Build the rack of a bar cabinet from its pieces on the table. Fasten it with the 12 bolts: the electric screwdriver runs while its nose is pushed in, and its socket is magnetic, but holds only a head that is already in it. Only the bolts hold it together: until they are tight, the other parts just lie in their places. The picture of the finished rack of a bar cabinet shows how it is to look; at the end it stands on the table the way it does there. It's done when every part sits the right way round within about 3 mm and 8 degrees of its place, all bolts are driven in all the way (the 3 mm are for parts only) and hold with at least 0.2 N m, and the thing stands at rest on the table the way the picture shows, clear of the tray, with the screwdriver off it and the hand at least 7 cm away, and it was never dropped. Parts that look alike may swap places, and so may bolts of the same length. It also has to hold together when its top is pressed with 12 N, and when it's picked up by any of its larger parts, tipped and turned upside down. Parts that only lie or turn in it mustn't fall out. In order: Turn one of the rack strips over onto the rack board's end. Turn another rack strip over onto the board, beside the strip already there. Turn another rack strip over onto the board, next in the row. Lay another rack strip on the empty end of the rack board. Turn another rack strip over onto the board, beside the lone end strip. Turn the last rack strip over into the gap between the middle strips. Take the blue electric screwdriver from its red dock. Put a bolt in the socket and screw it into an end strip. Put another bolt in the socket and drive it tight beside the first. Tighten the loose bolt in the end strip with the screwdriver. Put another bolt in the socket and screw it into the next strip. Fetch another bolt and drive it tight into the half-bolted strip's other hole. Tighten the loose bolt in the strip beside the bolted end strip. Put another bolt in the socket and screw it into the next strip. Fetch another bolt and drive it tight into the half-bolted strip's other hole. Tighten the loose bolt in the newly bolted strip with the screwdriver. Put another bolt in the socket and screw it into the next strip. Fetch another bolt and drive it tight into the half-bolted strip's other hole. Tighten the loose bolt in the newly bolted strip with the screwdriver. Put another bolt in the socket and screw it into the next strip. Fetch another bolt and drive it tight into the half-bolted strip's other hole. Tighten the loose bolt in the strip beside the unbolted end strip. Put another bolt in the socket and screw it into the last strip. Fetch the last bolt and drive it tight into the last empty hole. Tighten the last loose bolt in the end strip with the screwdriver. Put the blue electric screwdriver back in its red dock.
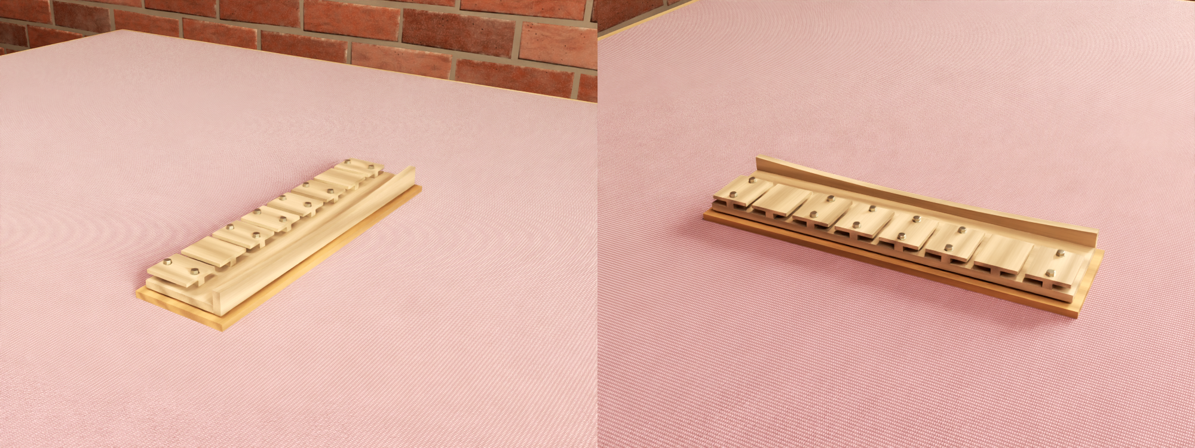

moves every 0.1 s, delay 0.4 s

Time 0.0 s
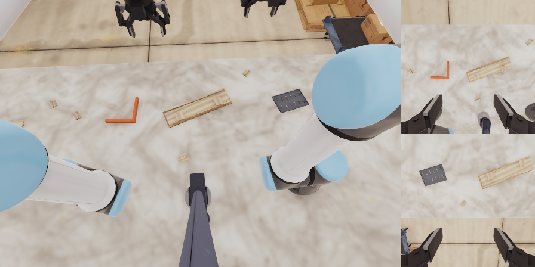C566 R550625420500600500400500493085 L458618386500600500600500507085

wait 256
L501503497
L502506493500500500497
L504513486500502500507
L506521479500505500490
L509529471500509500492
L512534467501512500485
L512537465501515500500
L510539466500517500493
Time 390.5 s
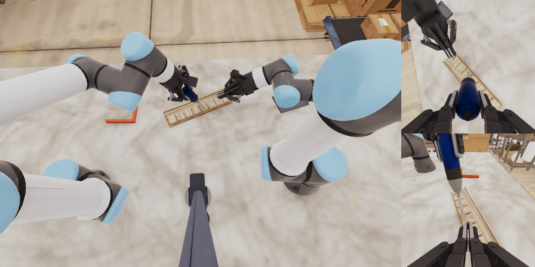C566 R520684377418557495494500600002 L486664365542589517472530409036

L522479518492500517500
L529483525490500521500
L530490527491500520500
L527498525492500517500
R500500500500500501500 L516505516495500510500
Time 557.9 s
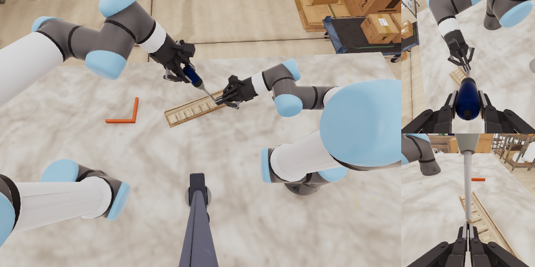C566 R517680366419558495494500600002 L490638364553585503473520406036

L502504500
L503505500
L504505500
L503505500
hold
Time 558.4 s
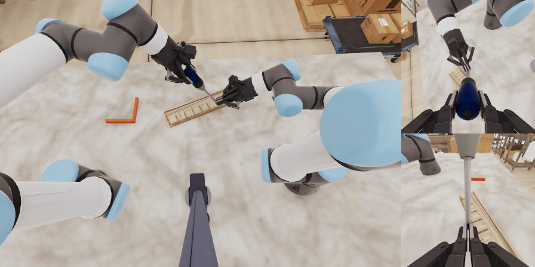C566 R517680366419558495494500600002 L491639364553585503473520406036

hold
L500501499
L499499499
L498497499
hold
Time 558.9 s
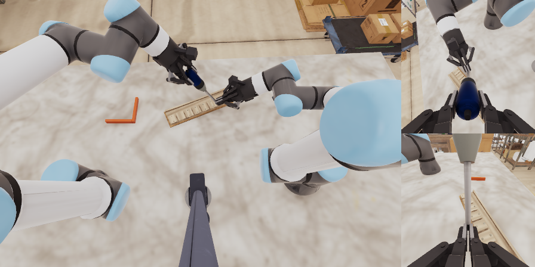C566 R517680366419558495494500600003 L492640364553585503473520406036

hold
hold
hold
hold
hold
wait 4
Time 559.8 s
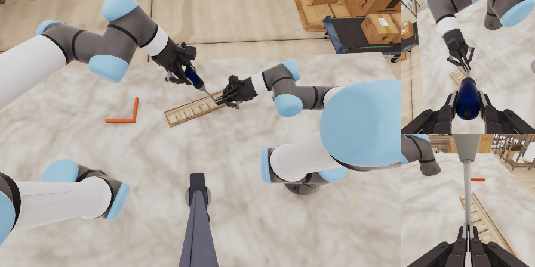C566 R517680366419558495494500600002 L491639364553585503473521406036

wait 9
R500500500500500500504
hold
hold
hold
hold
R502499500
R506497500
R508495500 L498500500
R509494501 L495500500
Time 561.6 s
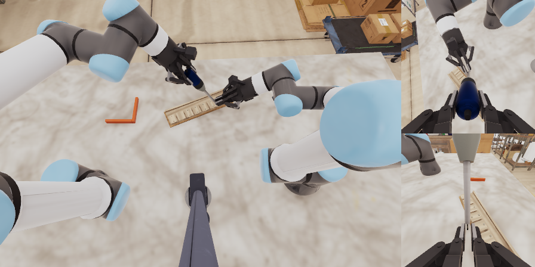C566 R517680366419558495494500600010 L491640364552585503473520406036

R517495502499501499500 L492501500500500500500
R528497503498504497500 L490502500500500502500
R539501505496508494500 L487503499500500504500
R548505507494512491500 L485503499499500506500
R551507509492515489500 L484502499499500507500
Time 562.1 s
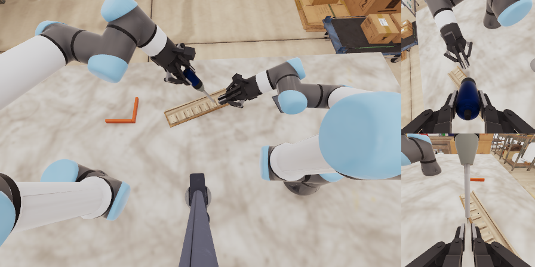C566 R521678366419558495494500600010 L490640364552585503473520406036

R551509511491516487500 L484502499500500509500
R551509512491518485500 L485503499500500510500
R551509512490519485500 L487504499499500510500
R551509511490520485500 L488504499499500510500
R551510510490521484500 L488504499499500511500
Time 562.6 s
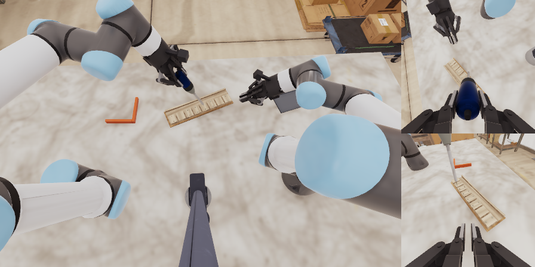C566 R545679370427568505516509598010 L482642363543590502471516406036

R552510510490522483500 L487504499499500511500
R551509509490522483500 L487505499499500510500
R551508509490521484500 L487506500500500510500
R552508509490520485500 L486508499500500509500
R553509509490520485500 L487511499499500508500
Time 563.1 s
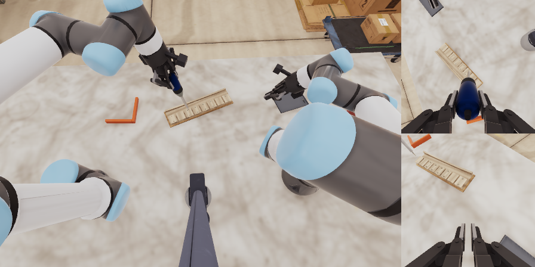C566 R573684376452587514554517582010 L474644363524597501468509406036

R551509509491519485500 L490513499499500506500
R550513509492517486500 L494513500500500504500
R549518509493516488500 L497512501
R539524506494513490500 L499509500
R525528504496508493500 L499506499
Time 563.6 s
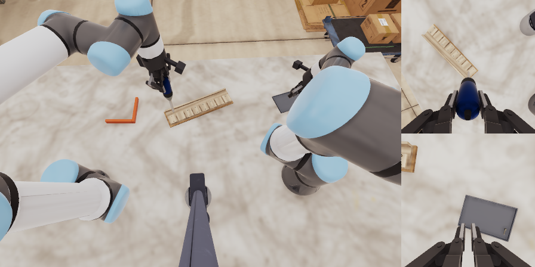C566 R602689381481598509584511553010 L467650362507600499467502405036

R513525502499504496500 L500502500
R505518501
R501510500
R500503500500500499500
R500501500500500499500
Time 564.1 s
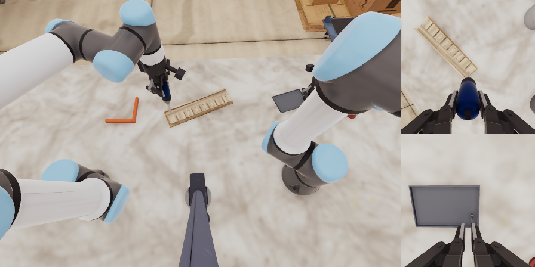C566 R622701385498600500595502532010 L466655362505600500467501406036

hold
R500500500
hold
hold
hold
